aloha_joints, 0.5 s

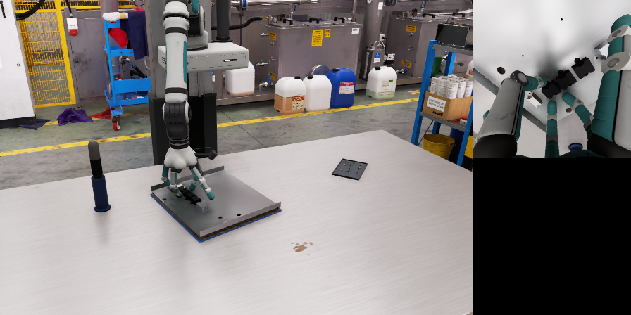R joints 21 61 92 4 28 55, 575 -186 32, 0 3 -100, 18 -98 -3, 39, tips 0 -28 146, 112 -37 129, 16 22 146, -16 22 146, -111 -35 131. Torso joints 780. Base. Camera 1702 -468 650, -85 35 -40, 38 93 0
[0.361, 1.060, 1.603, 0.068, 0.487, 0.965, 0.24, 0.000, -0.028, 0.146, 0.112, -0.037, 0.129, 0.016, 0.022, 0.146, -0.016, 0.022, 0.146, -0.111, -0.035, 0.131, 0.780, 0.000, 0.000, 0.000]

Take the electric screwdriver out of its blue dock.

[0.363, 1.029, 1.622, 0.067, 0.499, 0.965, 0.26, 0.000, -0.028, 0.146, 0.113, -0.037, 0.130, 0.017, 0.023, 0.146, -0.017, 0.023, 0.146, -0.113, -0.036, 0.128, 0.780, 0.000, 0.000, 0.000]
